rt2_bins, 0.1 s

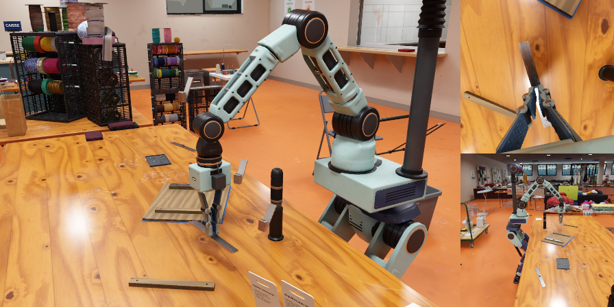R 527 25 89, 1 1 -100, -98 -18 -1, 7. Base. Camera 891 933 620, -40 -86 -31, -90 43 -2

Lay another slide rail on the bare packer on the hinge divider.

0 129 111 128 126 128 142 255 128 128 128
